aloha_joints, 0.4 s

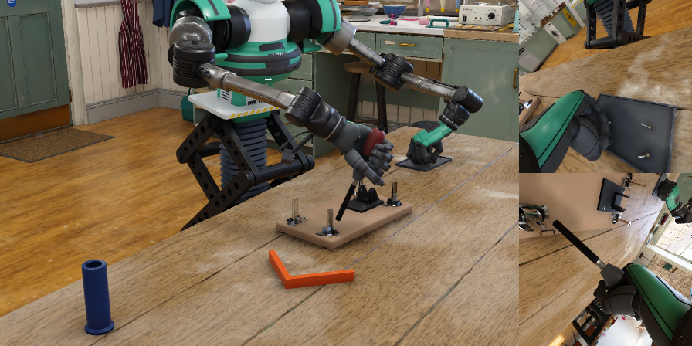R joints 89 41 -89 52 -46 41 26, 756 -251 154, 90 9 -42, -27 88 -39, 0, tips 36 62 103, 20 36 70, 6 35 70, -9 30 68, -21 29 66. L joints 48 42 -41 74 88 -104 -104, 452 261 0, -6 5 -100, 59 81 1, 0, tips 17 -41 106, 19 -53 107, 7 -45 64, -10 -42 58, -21 -41 52. Torso joints 226. Base. Camera 1612 -1289 594, -73 60 -31, 64 77 -1
[0.835, 0.725, -0.712, 1.291, 1.534, -1.813, -1.819, 0.00, 0.017, -0.041, 0.106, 0.019, -0.053, 0.107, 0.007, -0.045, 0.064, -0.010, -0.042, 0.058, -0.021, -0.041, 0.052, 1.546, 0.709, -1.558, 0.910, -0.808, 0.718, 0.448, 0.00, 0.036, 0.062, 0.103, 0.020, 0.036, 0.070, 0.006, 0.035, 0.070, -0.009, 0.030, 0.068, -0.021, 0.029, 0.066, 0.226, 0.000, 0.000, 0.000]

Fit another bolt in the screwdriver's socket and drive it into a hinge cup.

[0.847, 0.741, -0.696, 1.328, 1.553, -1.843, -1.787, 0.00, 0.018, -0.042, 0.105, 0.019, -0.051, 0.106, 0.007, -0.044, 0.066, -0.010, -0.042, 0.058, -0.021, -0.041, 0.053, 1.549, 0.709, -1.561, 0.911, -0.810, 0.721, 0.455, 0.00, 0.035, 0.065, 0.102, 0.021, 0.046, 0.059, 0.005, 0.041, 0.054, -0.010, 0.040, 0.047, -0.022, 0.039, 0.045, 0.226, 0.000, 0.000, 0.000]
